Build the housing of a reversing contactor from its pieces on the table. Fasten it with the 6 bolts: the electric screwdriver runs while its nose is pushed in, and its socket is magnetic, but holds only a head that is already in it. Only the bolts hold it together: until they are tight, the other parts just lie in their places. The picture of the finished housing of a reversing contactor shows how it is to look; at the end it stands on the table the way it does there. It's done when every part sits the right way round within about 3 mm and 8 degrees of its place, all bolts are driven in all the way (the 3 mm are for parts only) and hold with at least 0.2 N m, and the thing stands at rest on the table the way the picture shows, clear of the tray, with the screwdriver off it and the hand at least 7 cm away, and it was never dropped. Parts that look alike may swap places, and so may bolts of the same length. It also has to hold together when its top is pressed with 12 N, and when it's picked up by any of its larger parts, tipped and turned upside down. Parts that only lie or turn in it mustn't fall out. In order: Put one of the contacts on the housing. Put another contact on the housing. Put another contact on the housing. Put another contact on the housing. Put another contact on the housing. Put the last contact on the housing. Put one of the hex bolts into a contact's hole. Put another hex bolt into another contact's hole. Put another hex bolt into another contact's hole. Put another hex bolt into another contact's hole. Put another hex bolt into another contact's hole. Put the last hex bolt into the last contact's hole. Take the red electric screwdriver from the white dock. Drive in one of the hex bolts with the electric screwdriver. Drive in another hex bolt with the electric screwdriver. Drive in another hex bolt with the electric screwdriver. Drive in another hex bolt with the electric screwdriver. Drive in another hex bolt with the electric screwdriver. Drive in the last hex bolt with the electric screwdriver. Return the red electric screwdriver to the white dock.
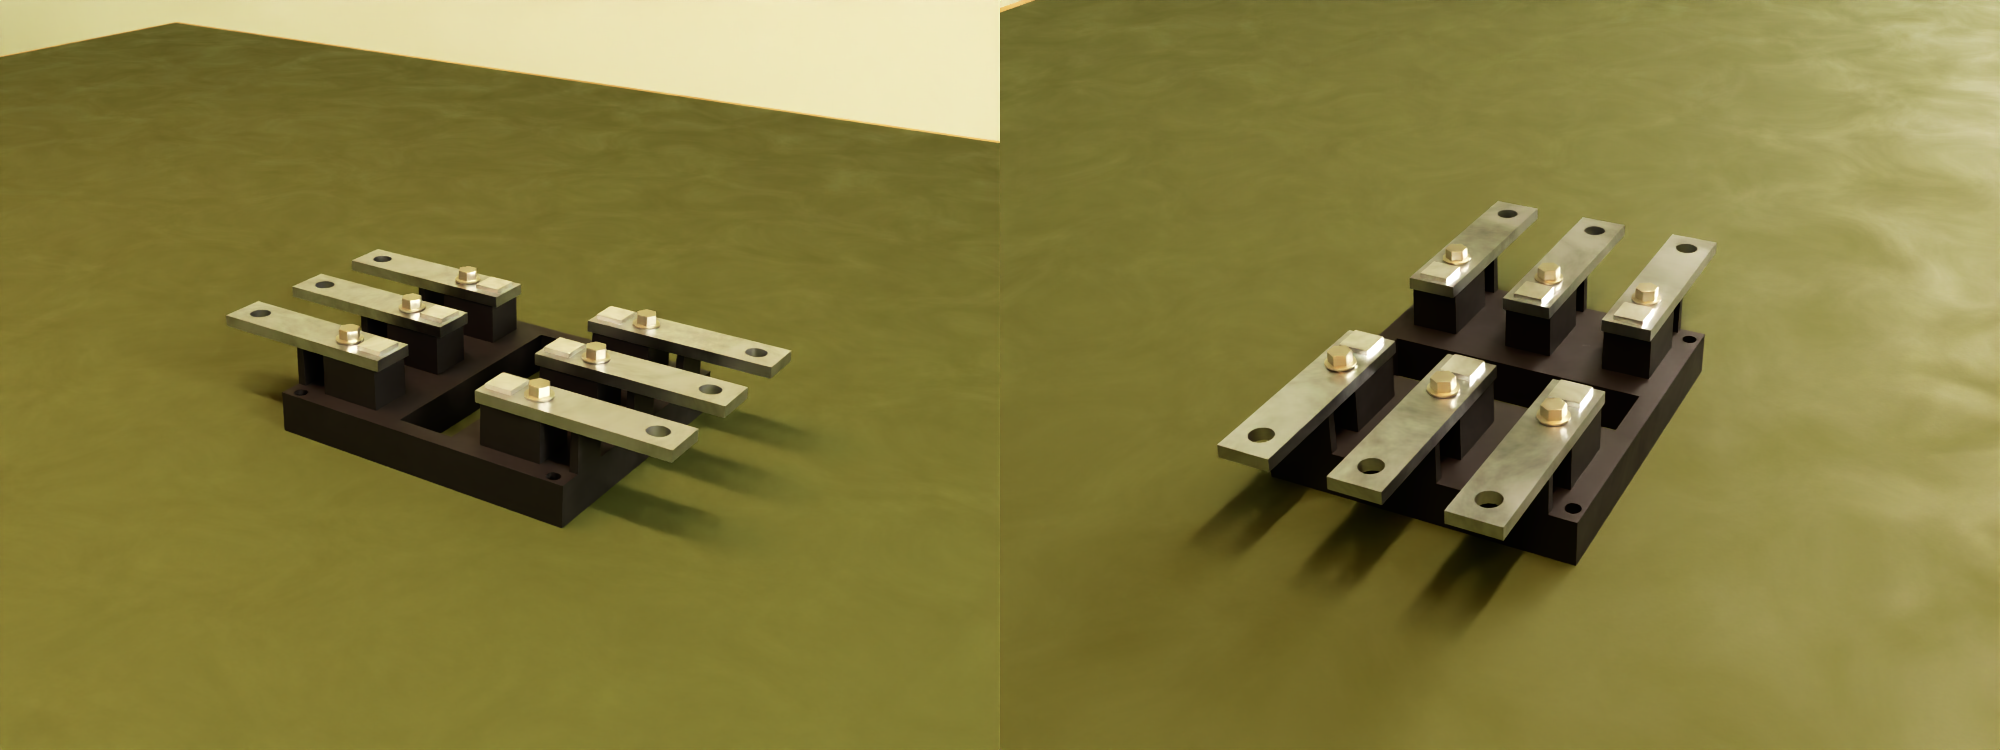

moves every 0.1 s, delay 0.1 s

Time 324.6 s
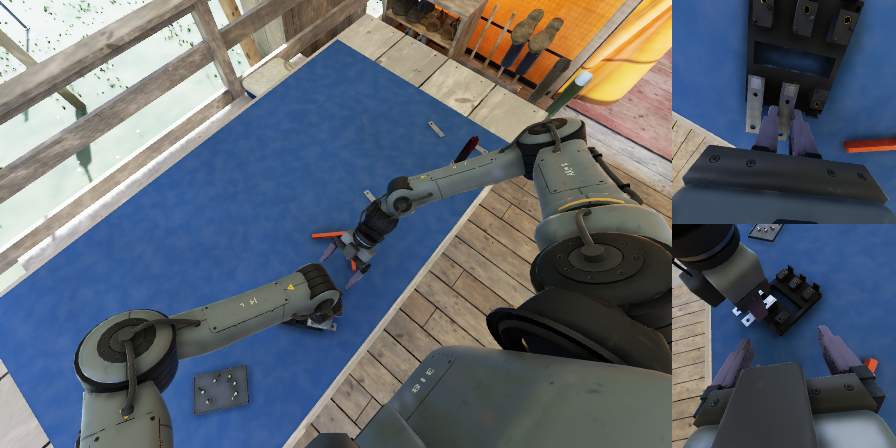C569 R498688288446566448431500572093e598598329 L492702265500600500517500599019e435591243 E457569

hold
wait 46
L500500500500501500500
L501501500
hold
L500501500501500501500
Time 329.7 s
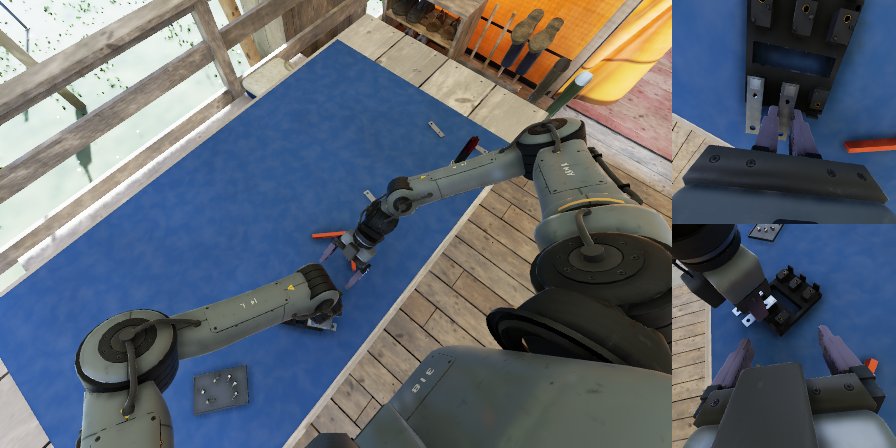C569 R498688288446566448431500572093e598598329 L492702265500600500518500598019e435591243 E457569

L500500500
L501500499500500500500
L500500500
hold
hold
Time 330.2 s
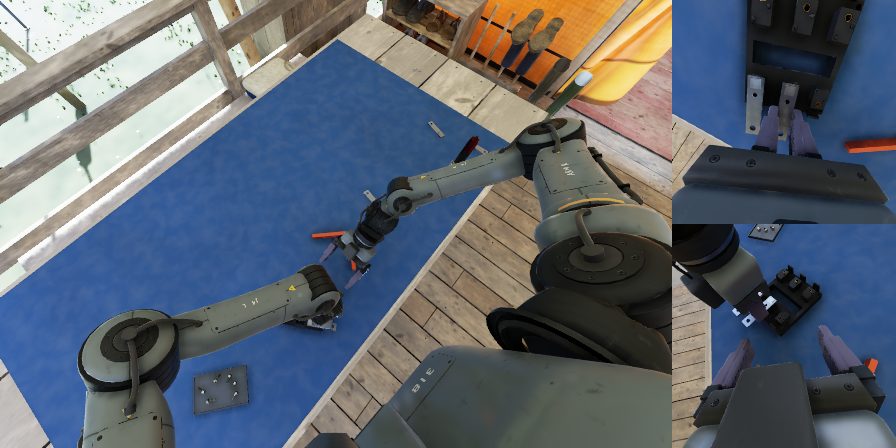C569 R498688288446566448431500572093e598598329 L492702265499600501518500598019e435592243 E457569

hold
hold
L500499500
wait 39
L500501500
hold
L500502501
L500502501
